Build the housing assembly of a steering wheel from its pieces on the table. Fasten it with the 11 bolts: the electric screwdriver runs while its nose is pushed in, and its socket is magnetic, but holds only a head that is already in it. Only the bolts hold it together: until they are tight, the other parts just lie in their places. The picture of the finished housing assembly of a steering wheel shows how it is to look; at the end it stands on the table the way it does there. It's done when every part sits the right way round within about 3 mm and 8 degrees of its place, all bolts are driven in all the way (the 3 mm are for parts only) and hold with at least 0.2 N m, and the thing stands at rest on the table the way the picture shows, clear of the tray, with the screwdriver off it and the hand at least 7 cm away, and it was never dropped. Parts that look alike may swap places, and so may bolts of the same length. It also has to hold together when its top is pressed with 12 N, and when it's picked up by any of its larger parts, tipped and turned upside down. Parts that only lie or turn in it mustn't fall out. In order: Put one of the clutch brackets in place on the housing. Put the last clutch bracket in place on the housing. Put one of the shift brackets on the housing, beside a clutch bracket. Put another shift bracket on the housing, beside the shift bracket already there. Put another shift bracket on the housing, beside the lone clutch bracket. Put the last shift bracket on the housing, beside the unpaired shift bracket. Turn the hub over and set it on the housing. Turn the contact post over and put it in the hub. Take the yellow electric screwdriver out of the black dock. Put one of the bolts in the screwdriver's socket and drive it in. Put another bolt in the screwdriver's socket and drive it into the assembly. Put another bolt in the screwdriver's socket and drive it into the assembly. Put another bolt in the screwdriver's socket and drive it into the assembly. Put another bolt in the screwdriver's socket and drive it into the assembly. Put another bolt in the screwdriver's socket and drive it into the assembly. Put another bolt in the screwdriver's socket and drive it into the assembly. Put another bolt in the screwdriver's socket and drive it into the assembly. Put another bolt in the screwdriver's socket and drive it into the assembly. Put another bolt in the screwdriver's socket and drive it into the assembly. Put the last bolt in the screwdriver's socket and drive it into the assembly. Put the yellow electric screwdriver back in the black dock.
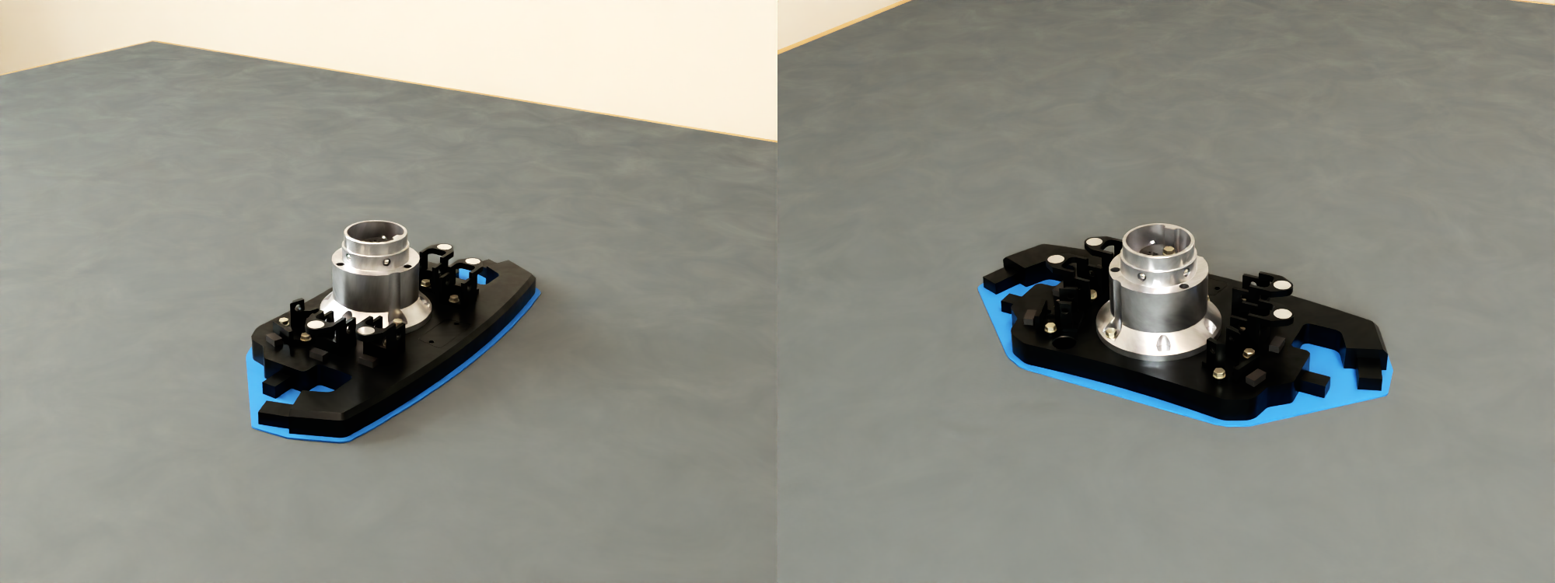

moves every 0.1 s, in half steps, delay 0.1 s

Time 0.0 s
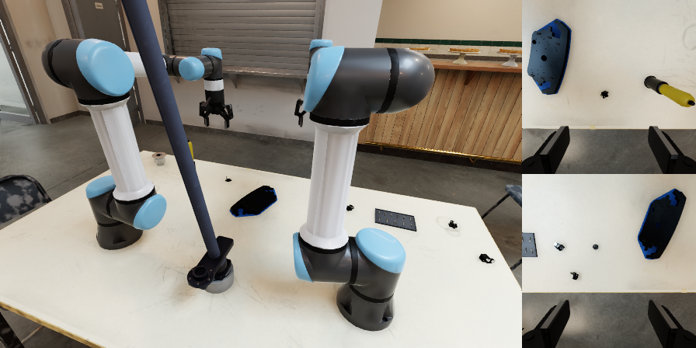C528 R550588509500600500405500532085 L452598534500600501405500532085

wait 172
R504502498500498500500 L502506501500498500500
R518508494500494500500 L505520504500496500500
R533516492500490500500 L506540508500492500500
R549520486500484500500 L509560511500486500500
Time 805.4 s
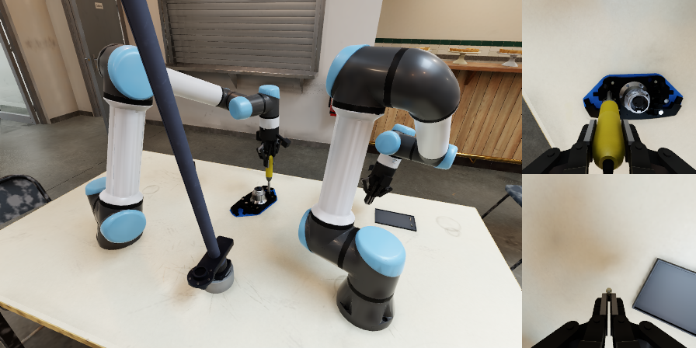C528 R604652479468594490594532505002 L508627507502600500438502422029

R450498512508460533500
R448500511511460533500
R448500511511460533500
R450502512514462533500
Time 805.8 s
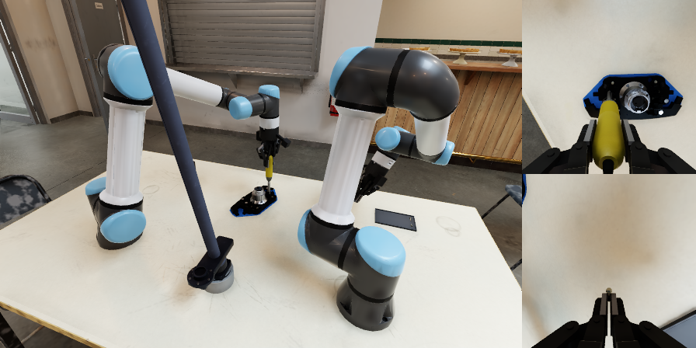C528 R594652481453587485581549531002 L508627507502600500438502422029

R449502514517464536500
R449502514517464536500
R449502514520466535500
R449502514521468537500
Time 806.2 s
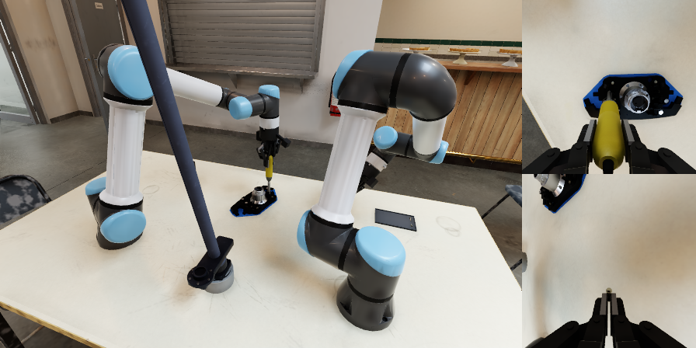C528 R583652484438575479555561558002 L508627507502600500438502422029

R449504514523470538500 L500502500
R449502514524470537500 L498486499
R450502512525472538500 L503466497
R450502512527474539500 L508446494
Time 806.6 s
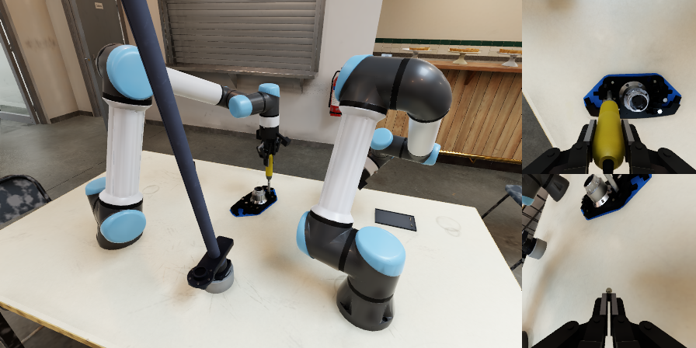C528 R571652487423559474518558579002 L509623507502600501438502422029

R451504514527476539500 L525428487
R450504512528478538500 L548422481
R450504512530482539500 L569426472
R450502512530484539500 L581438467
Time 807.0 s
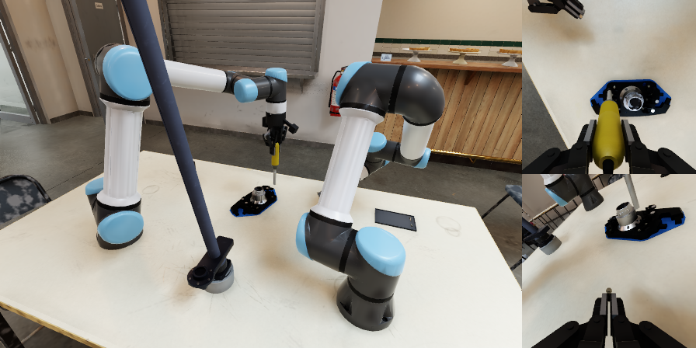C528 R561652490415544472492543590002 L516609504502600501438502422029

R450502512530484539500 L588452465
R451502511530486539500 L591468465
R455500512530490536500 L584488467
R467498511525494529500 L561512476500500500500
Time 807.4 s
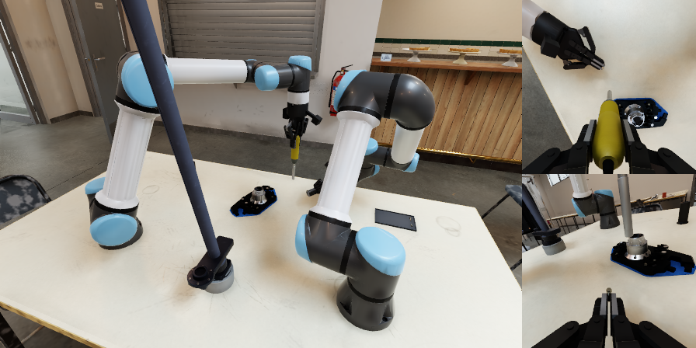C528 R550653492408525469473517595002 L535600496502600501438502422029

R475496508517496523500 L539526486
R486498504511498515500 L515528495
R493498502506498508500 L503518500
R496500502502500504500 L499506502
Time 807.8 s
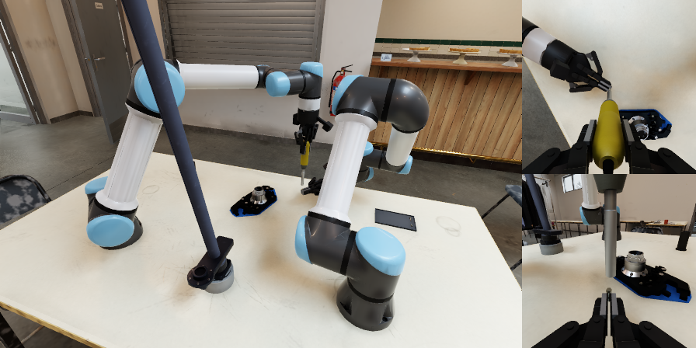C528 R545652494406516469469500595002 L542605493501600501438502422029

hold
R500500500
hold
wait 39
L501504498
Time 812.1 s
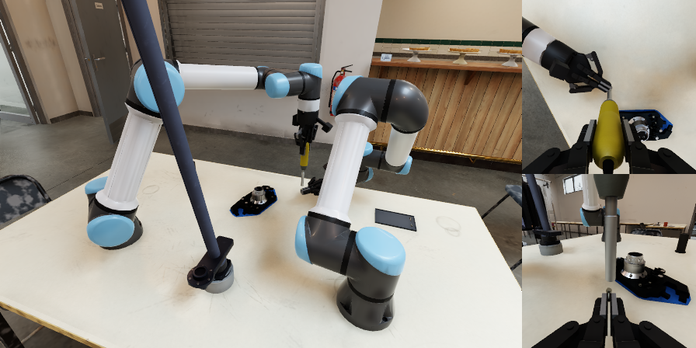C528 R545652494406515469469500595002 L542606493502600501438502422029

L500512497
L498518496
L497516495
L498510499
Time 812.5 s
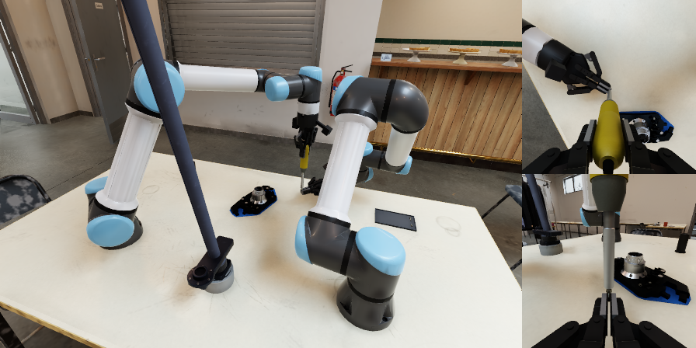C528 R545652494406515469469500595003 L542609492502600501438502422029

L503502503
L506502505
L507500501
L504500498
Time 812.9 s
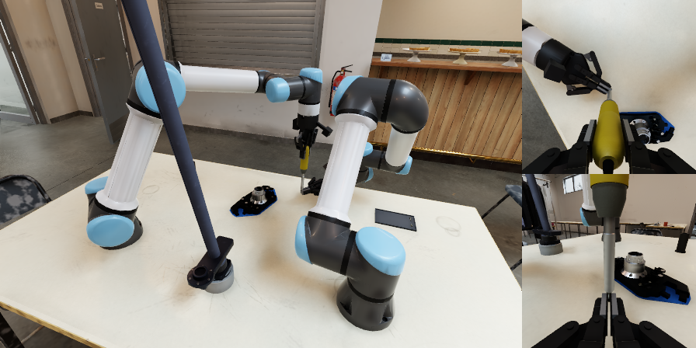C528 R545652494406515469469500595002 L542609493501600501438501422029

L500500494
L495500496
L494500498
L496502502
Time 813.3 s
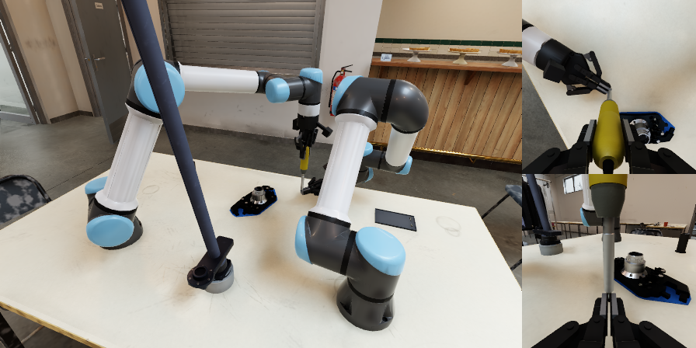C528 R545652494406515469469500595002 L542609492502600502438502422029

L502502501
hold
hold
hold
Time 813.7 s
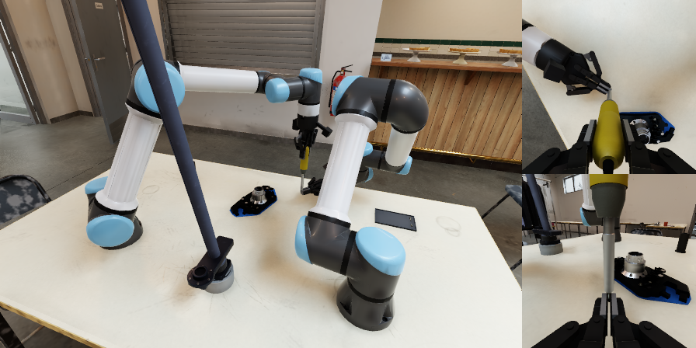C528 R545652494406515469469500595002 L542610493502600501438502422029

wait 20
L500500500498490499500
L502500501498472499500
R500498500 L502500501498458499500
L502500501500454500500
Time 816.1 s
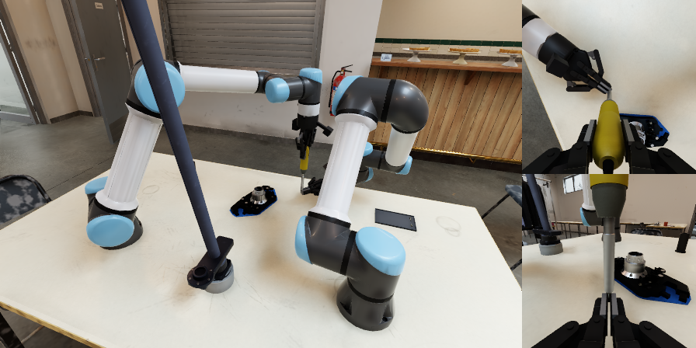C528 R545652494406515469469500595002 L542609493501600501453502412029

L500500500500458500500
L500500500501464498500
L500500500501484498500
L502500501500516500500
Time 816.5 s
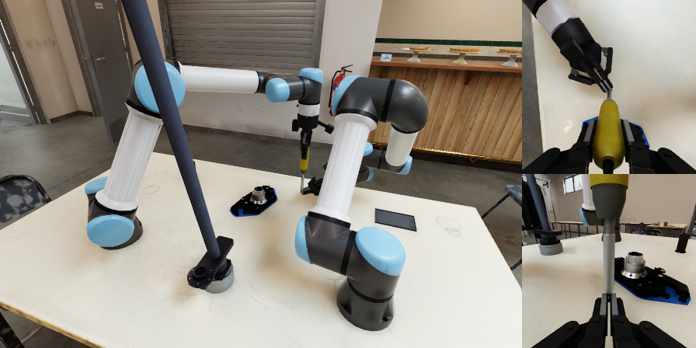C528 R545652494406515469469500595002 L542609493501600501476502403029

L502500501498538499500
L500500500498546499500
L500500500501548498500
L500500500501546498500
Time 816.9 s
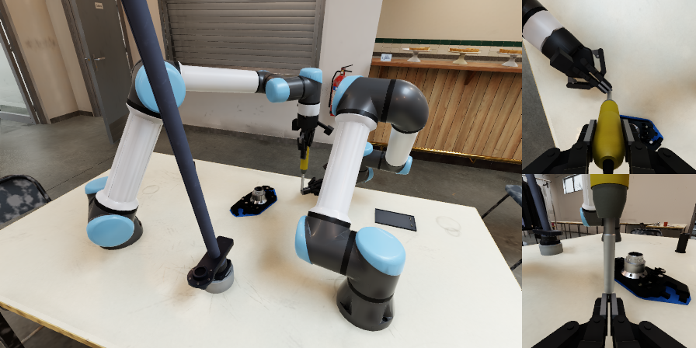C528 R545652494406515469469500595002 L542610493502600501446502416029

L502500501500544500500
L502498501500546500500
L500498500500546500500
L500498500501544498500
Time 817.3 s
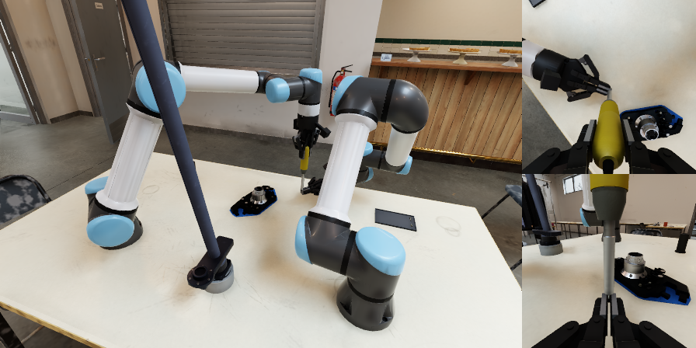C528 R545652494406515469469500595002 L542610493502600500421502439029

L500498500500544500500
L500498500500546500500
L500498500500544500500
L500498500500540500500
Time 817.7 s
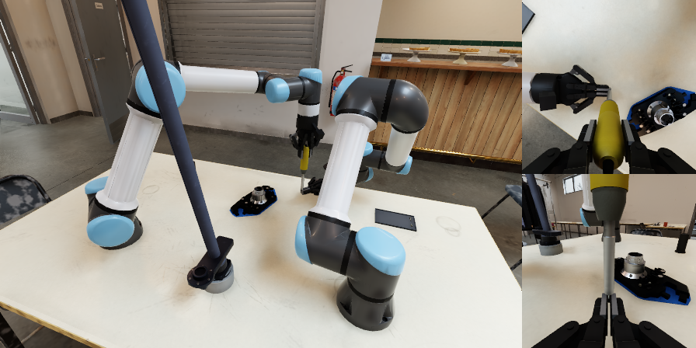C528 R545652494406515469469500595002 L542610493502600500405502469029

L500498500500518500500
L500498500500486500500
L500498500500478500500
L500500500500492500500
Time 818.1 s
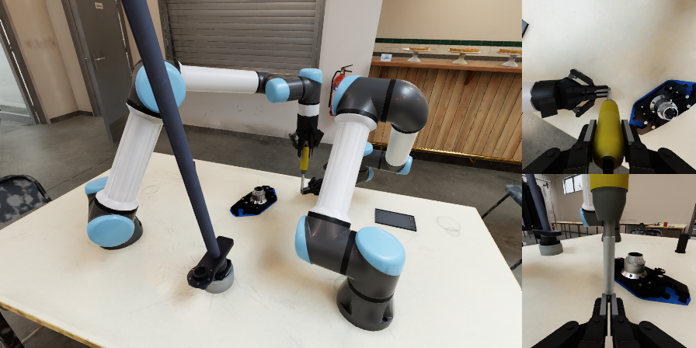C528 R545652494406515469469500595002 L542610493502600500405502469029

L500502500500502500500
hold
hold
hold
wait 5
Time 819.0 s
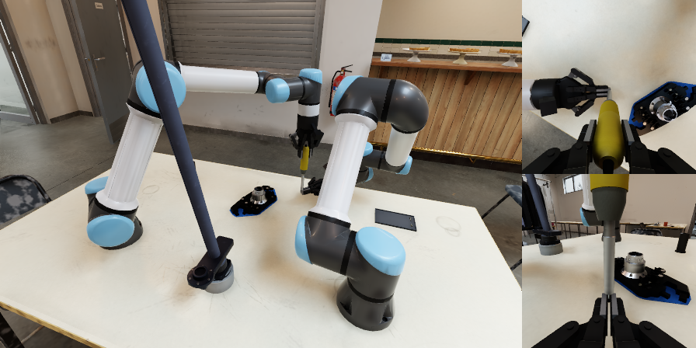C528 R545652494406515469469500595002 L542610493502600500405502470029

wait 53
R500500500500500500508
hold
hold
hold
hold
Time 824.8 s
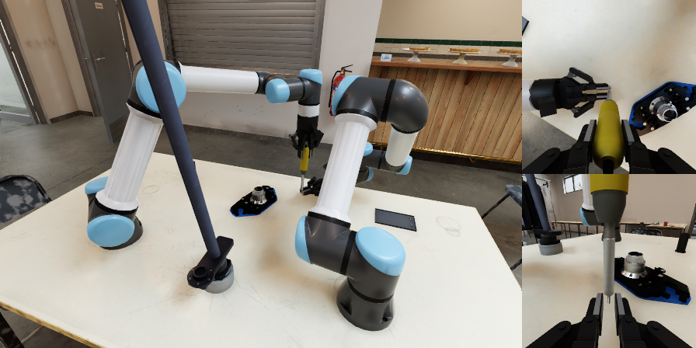C528 R545652494406515469469500595014 L542610493502600500405502470029

R510498504 L500486500
R526496507 L500472500
R542496507504498495500 L486462498500494500500
R551496502510494488500 L467458495500484500500
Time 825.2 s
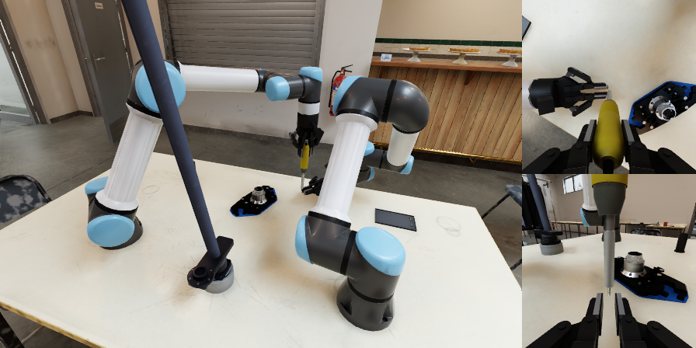C528 R549652495406516469469500595014 L542607493502600500405502469029

R558496494515490479500 L444462494501476498500
R564498487521488473500 L423476491500470500500
R568498482522486471500 L411488490499468502500
R569494481520484470500 L410498488499468502500
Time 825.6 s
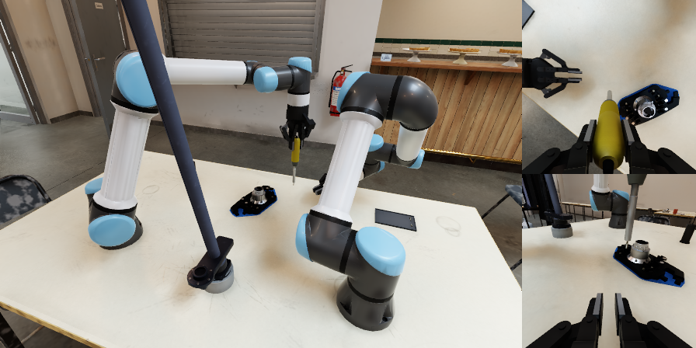C528 R560651493411531466463494593014 L530601492503600501411502454029

R571494479520484470500 L411512487500468500500
R571494479522482469495 L415524488500468500500
R572494478522482469500 L421540490500468503500
R571494476520480470500 L430554492500468503500
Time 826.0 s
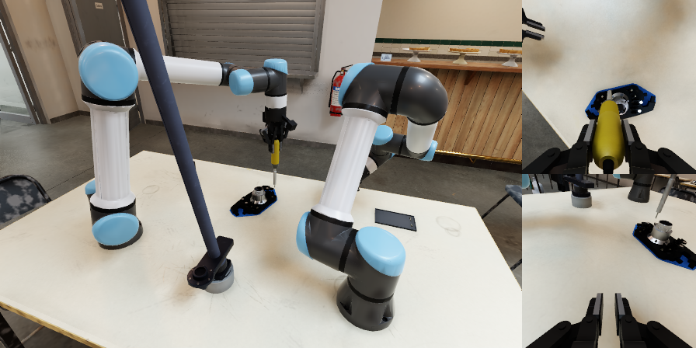C528 R578650488427557464449489585007 L509604489503600500427502431029

R568498474519480469500 L453556496500476500500
R566498475517480468500 L483548498500490500500
R570498474517478468500 L497538500
R573500471516478469500 L500526500
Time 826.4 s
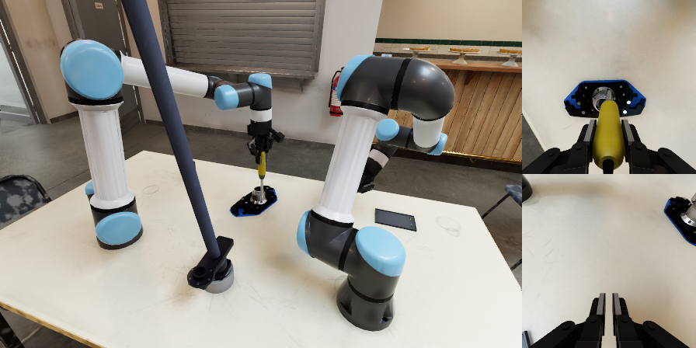C528 R593649483447576464435490576008 L501616488502600500438502422029

R571498469516478469500 L500512500
R569498469516478469500
R569498469515476468500
R570500471512476468500
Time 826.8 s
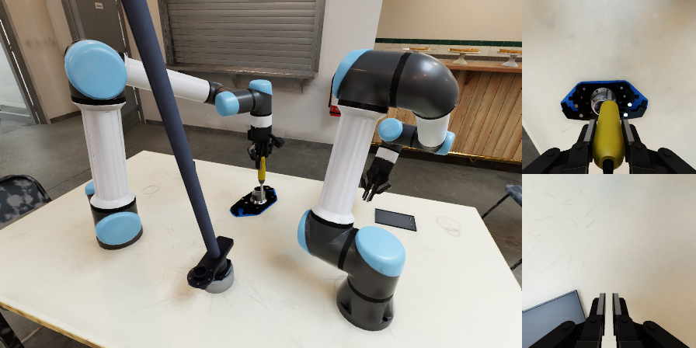C528 R608649477470590468423497563008 L501619488502600501437502422029

R569500472512476468500
R569500472512476468500
R569500472510476467500
R569502469507476467500
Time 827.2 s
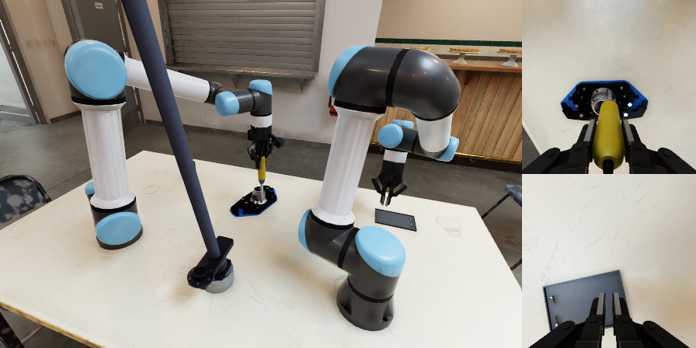C528 R624649470496596473414510550008 L501619488502600501437502422029

R569506469507476467500
R567510471507476467500
R566514472507476467500
R565518474506478466500
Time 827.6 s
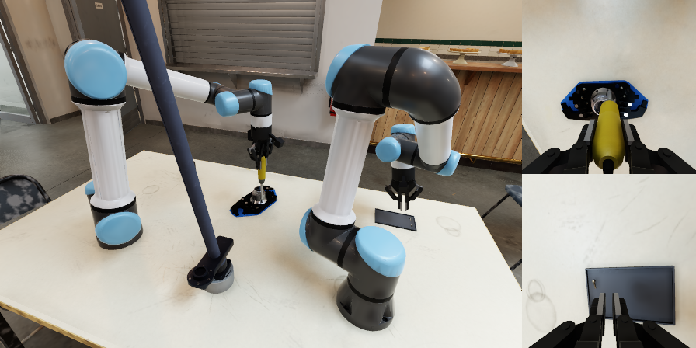C528 R637650465519596480411526537008 L501619488502600501437502422029

R551526478505482470500
R534532485503486479500
R517532493500492487500
R505526497
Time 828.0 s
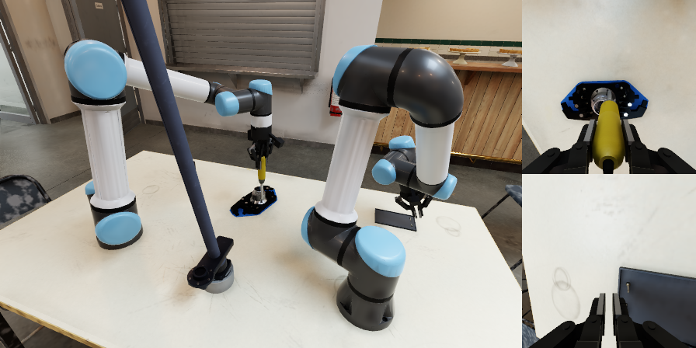C528 R648656460540591487413542526008 L501619488502600501437502422029

R501518498
hold
hold
hold
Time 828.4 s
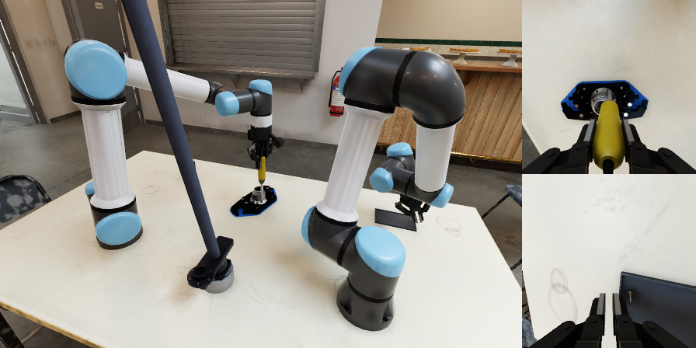C528 R649659460542590487414544525008 L501619488502600501437502422029

hold
hold
hold
hold
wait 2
